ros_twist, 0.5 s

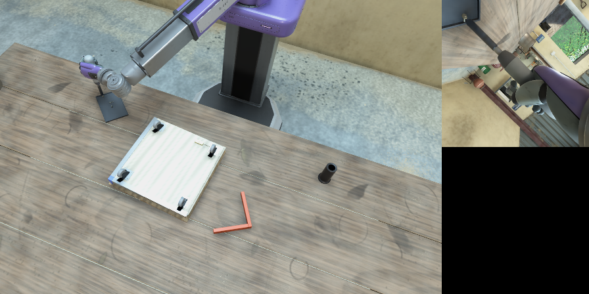R 506 -490 162, -85 -52 -3, 51 -84 -19, 0, tips 34 65 102, 18 32 75, 6 29 74, -8 26 69, -20 27 70. Base. Camera 1275 283 1107, -51 -14 -85, -35 94 5

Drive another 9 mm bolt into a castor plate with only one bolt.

twist: {linear: {x: 0.014, y: 0.018, z: -0.006}, angular: {x: -0.01, y: -0.01, z: 0.02}}
gripper: {position: 0.000}
thumb: {thumb_x: 0.000, thumb_y: 0.000, thumb_z: 0.000}
index: {index_x: 0.000, index_y: 0.000, index_z: 0.000}
middle: {middle_x: 0.000, middle_y: 0.000, middle_z: 0.000}
ring: {ring_x: 0.000, ring_y: 0.000, ring_z: 0.000}
little: {little_x: 0.000, little_y: 0.000, little_z: 0.000}
cmd_vel: {linear: {x: 0.000, y: 0.000}, angular: {z: 0.000}}
